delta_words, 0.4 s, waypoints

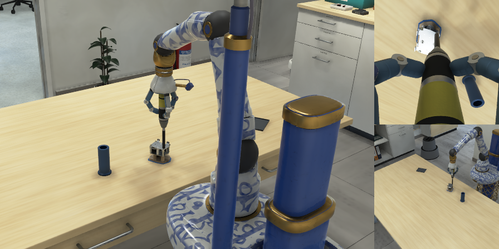R -64 690 1514, -2 100 0, -65 -1 -76, 29, tips 0 -23 132, 23 12 132, -17 8 132. Base. Camera 884, 1 43 90, 100 -3 0

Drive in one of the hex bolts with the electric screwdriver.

R left 1 tipaway 0 close 15t500515491i481488485m518488484 B500500500
